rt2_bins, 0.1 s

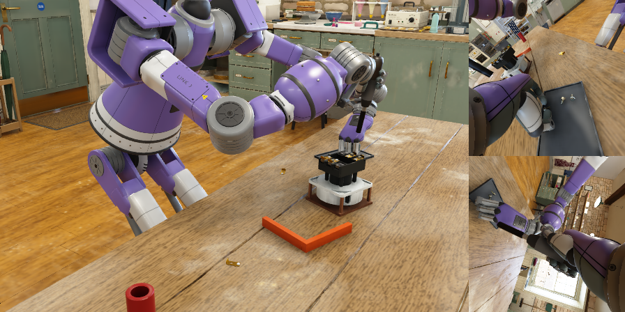R 538 219 995, 59 69 -40, -74 67 5, 0, tips 64 97 79, 21 36 80, 6 31 70, -11 30 66. L 436 252 763, 0 -2 -100, -2 100 -2, 5, tips 17 -32 107, 18 -62 108, 7 -43 74, -10 -40 66. Base. Camera 883 -948 1254, -53 77 -36, 82 57 0

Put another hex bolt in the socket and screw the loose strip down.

0 128 128 128 128 128 128 255 128 128 128 128 128 128 128 128 128 128 128 128 128 128 127 128 128 128 240 128 128 128 128 128 128 128 128 128 128 128 128 128 128 128
